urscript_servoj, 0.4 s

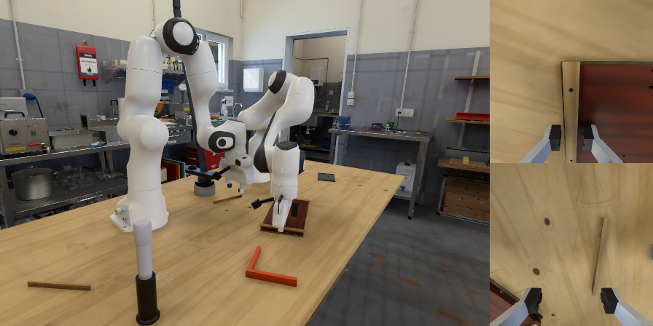R joints 77 6 -7 161 3 13 -9, 191 -13 76, 0 0 -100, -97 24 0, 68. L joints 19 48 31 103 -37 39 92, 481 -121 29, 0 0 -100, -35 94 0, 23. Camera 904 -931 464, -57 79 -23, 81 59 2
servoj([1.3434, 0.1126, -0.1188, 2.8055, 0.0555, 0.2238, -0.1525]) # right
rq_move(39) # right
servoj([0.3402, 0.8431, 0.5377, 1.7950, -0.6430, 0.6886, 1.5992]) # left
rq_move(181) # left

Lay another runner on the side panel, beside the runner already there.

servoj([0.3341, 0.8309, 0.5443, 1.7985, -0.6352, 0.6965, 1.5927]) # left
